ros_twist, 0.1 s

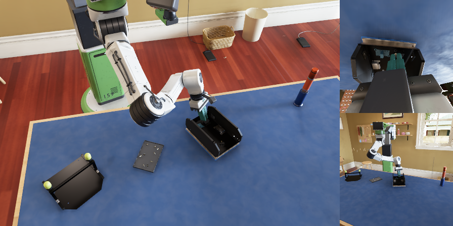R 588 305 811, 30 16 -94, -48 88 0, 5. Base. Camera 1274 -228 1819, -59 30 -75, 45 89 0

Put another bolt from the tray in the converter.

twist: {linear: {x: 0.001, y: 0.000, z: -0.022}, angular: {x: 0.00, y: 0.00, z: 0.00}}
gripper: {position: 0.000}
cmd_vel: {linear: {x: 0.000, y: 0.000}, angular: {z: 0.00}}
